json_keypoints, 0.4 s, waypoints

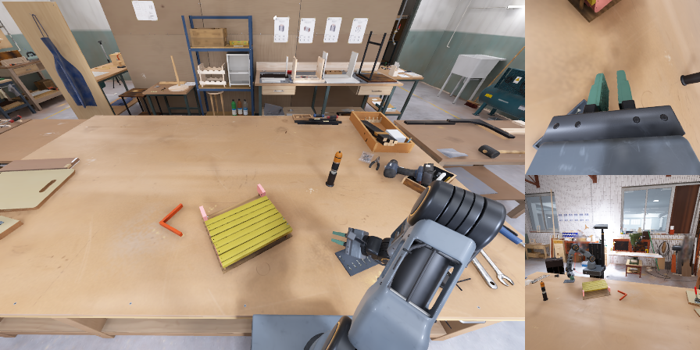R 441 -124 834, 58 65 -48, 76 -24 60, 17. Base. Camera 25 167 1507, 76 1 -65, 1 -100 0
{"arm": {"points": [371.4, -202.1, 892.1, 427.2, -119.1, 823.2, 455.5, -128.0, 845.4]}, "base": [0.0, 0.0, 0.000]}

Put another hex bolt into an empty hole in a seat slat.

{"arm": {"points": [341.9, -215.9, 880.7, 415.1, -140.4, 820.0, 441.0, -164.2, 833.2]}, "base": [0.2, 0.0, 0.000]}
